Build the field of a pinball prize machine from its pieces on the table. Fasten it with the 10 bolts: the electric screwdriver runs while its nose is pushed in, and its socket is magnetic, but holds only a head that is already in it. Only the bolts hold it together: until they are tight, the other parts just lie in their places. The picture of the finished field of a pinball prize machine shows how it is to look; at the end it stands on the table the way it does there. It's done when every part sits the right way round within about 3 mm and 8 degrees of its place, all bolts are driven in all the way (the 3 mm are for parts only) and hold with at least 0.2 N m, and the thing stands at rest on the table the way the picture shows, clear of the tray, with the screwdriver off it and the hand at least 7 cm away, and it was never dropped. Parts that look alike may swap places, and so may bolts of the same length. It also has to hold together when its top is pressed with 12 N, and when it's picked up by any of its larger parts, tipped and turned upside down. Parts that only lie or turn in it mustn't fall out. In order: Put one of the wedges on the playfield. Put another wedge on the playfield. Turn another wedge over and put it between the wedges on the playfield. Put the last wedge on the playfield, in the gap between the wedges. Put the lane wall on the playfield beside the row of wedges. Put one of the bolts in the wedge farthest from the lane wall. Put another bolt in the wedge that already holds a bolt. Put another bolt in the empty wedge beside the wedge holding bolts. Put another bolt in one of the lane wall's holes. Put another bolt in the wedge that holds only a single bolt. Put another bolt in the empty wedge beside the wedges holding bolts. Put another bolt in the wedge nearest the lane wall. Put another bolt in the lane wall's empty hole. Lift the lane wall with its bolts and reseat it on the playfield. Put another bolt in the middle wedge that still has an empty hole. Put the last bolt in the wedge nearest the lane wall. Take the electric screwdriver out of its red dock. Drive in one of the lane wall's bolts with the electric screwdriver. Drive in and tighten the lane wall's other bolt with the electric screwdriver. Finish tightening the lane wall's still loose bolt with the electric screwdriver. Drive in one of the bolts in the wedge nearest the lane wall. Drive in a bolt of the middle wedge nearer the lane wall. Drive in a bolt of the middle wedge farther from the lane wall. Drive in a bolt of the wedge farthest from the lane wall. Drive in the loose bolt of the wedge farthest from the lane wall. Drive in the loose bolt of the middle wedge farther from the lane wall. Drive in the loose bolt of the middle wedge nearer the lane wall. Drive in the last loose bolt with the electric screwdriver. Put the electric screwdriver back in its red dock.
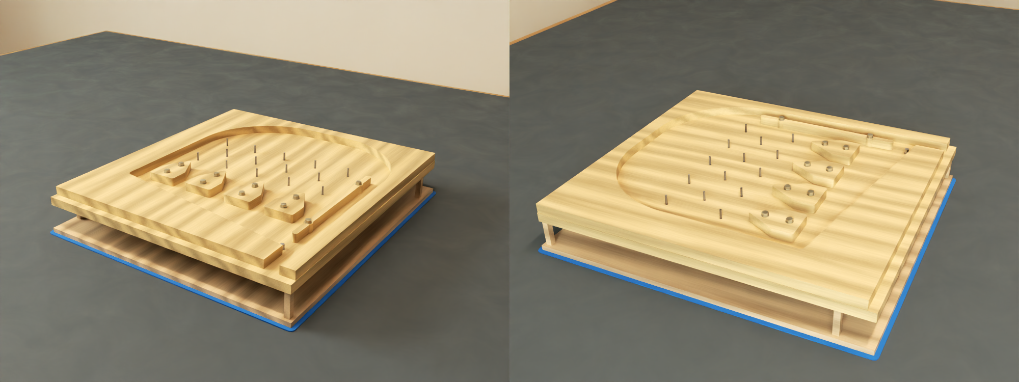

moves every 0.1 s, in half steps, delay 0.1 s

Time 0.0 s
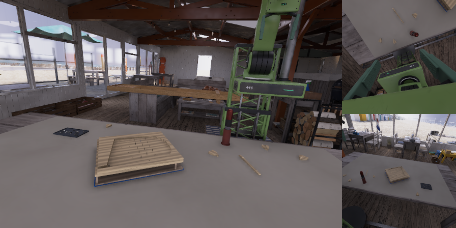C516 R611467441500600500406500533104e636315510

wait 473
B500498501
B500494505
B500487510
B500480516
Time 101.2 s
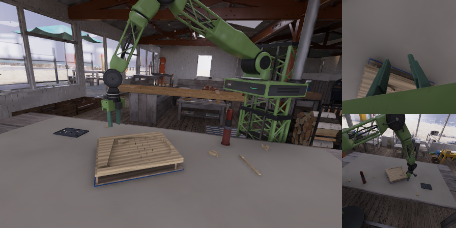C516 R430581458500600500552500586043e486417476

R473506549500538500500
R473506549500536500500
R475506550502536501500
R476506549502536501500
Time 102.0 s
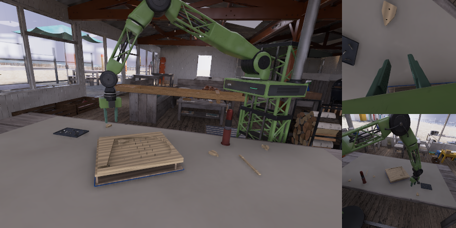C516 R419584480500600500589500546043e480422492

R475510550500536500500
R475510550500536500500
R475510550502536501500
R473512549502536501500
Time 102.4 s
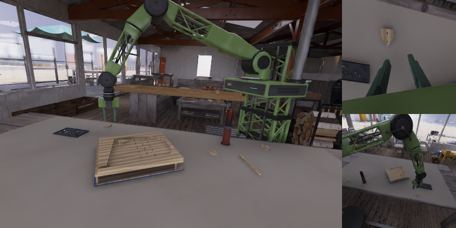C516 R414586490500600500598500520043e477425500

R477512547499534502500
R479514544499532502500
R482512536500526500500
R485512526500520500500
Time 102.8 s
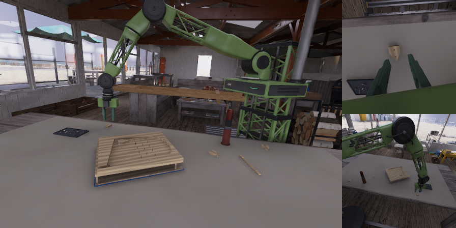C516 R409588500499600500600501496043e474429508

R491508518500514500500
hold
hold
hold
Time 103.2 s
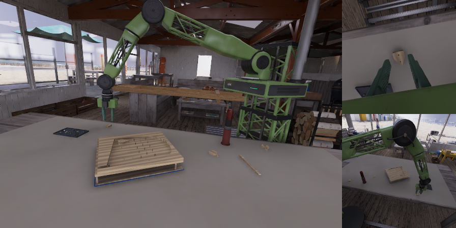C516 R407590503500600500599500487043e473431511

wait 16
R500502500
R500508500
R499516502
R499524502
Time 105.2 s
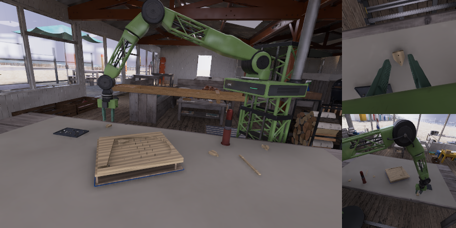C516 R407591503500600500599500488043e473431510

R499530502502500501500
R500528500
R500524500
R500518500
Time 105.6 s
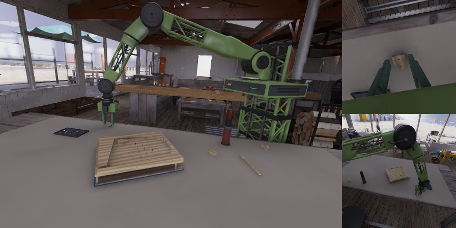C516 R407596503499600500599501488043e471436510

R500516500500500500460
R500510500500500500460
R500504500500500500460
hold
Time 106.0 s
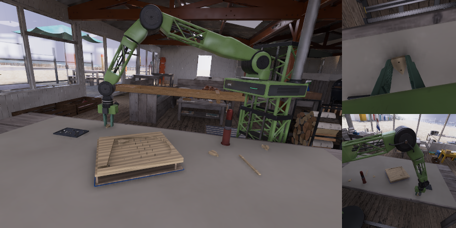C516 R407599503499600500599501488032e471439510

hold
hold
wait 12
R500496500
R501488498
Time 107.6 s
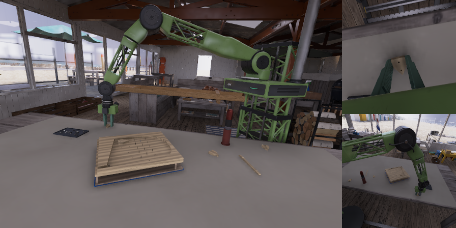C516 R407599503499600500599501488031e471439510

R503478492500496500500
R508472481500490500500
R515468469500484500500
R522466455500476500500
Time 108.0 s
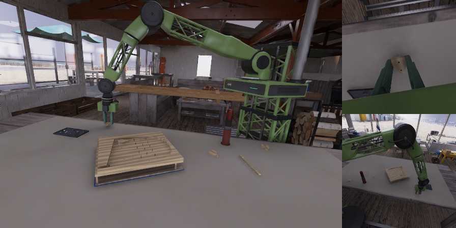C516 R408595501499600500600501493031e472435509

R527466444500470500500
R532474432500466500500
R534480429498464499500
R536484426499462497500
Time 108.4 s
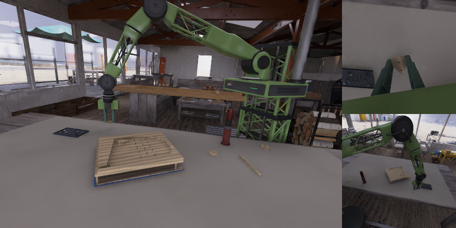C516 R414588488499600500599501515031e476428500

R533486426501462498500
R535488425500462500500
R536488426500462500500
R535490427500462500500
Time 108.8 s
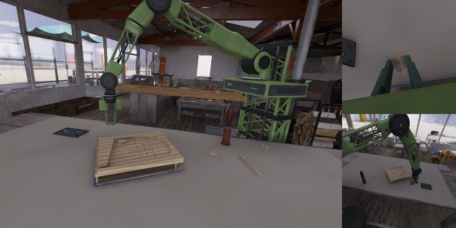C516 R422585472499600500591501542031e480423489

R535492427498462499500
R535492427498462499500
R535492427500462500500
R535492425500462500500
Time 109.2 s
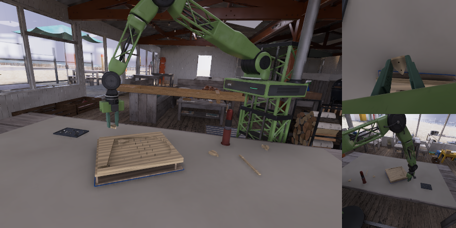C516 R429583457499600500575501566031e484420478

R535494425500462500500
R533494426500462500500
R535494425500462500500
R535494427498462499500
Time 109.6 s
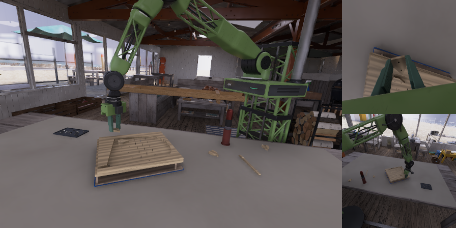C516 R437582441499600500554500584031e490418466

R535496427499462497500
R533498426501462498500
R535500425500462500500
R536500426500462500500
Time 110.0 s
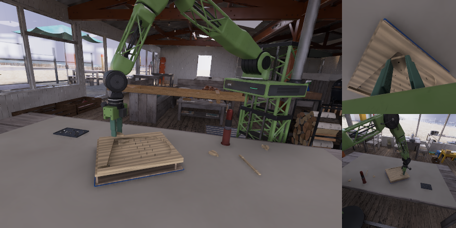C516 R444581425500600500528500596031e495418454

R535500427500462500500
R535502427500464500500
R535504427498462499500
R535504427498462499500
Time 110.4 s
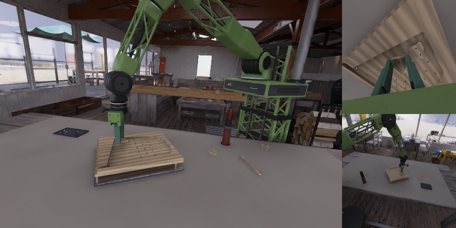C516 R452582409500600500500500600031e501419443

R532508428500464500500
R531510434500468500500
R526514445500472500500
R521516456500476500500
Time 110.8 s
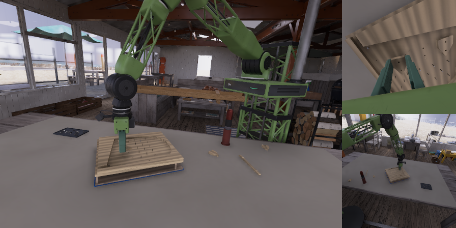C516 R459583394500600500475500597031e507421433

R515514469500484500500
R508506484
R502500497498498499500
hold
